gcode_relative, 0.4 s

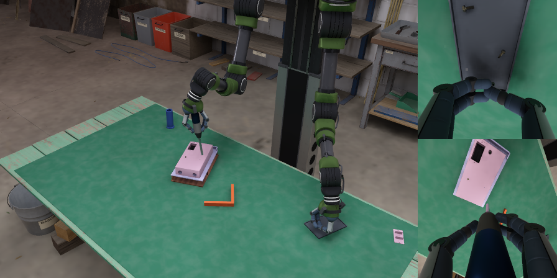R 564 -112 292, -7 11 -99, -84 53 12, 26, tips 0 -22 145, 12 21 146, -12 21 146. L 483 481 24, 9 -25 -96, 38 90 -20, 0, tips 0 3 128, 12 -3 130, -12 -3 130. Base. Camera 1633 961 1231, -61 -57 -55, -68 73 -1

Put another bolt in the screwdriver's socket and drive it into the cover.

T1 G91 G1 X7.4 Y86.3 Z-11.0 A5.8 B3.5 C-2.5 S10.7
T2 G91 G1 X1.6 Y-3.8 Z5.2 A-6.5 B-1.8 C7.8 S0.0
